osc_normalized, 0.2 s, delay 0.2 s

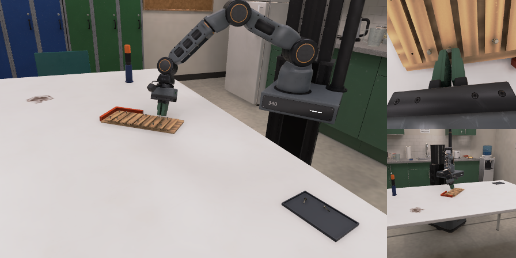R 433 -434 33, 33 7 -94, 23 -97 0, 6. Base. Camera 1357 215 469, -80 -43 -41, -49 87 3

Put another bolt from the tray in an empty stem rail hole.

[0.009, 0.003, -0.002, 0.000, 0.000, 0.000, 1.00, 0.000, 0.000, 0.000]
